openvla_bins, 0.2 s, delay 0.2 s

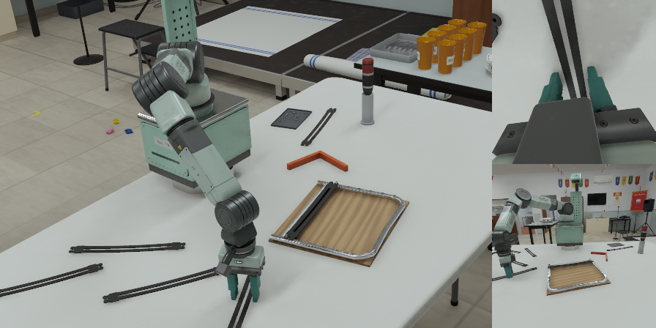R -2 297 1549, 8 88 47, 97 5 -25, 40. Camera 1006, -8 -88 -47

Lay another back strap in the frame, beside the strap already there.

128 125 126 128 128 128 57
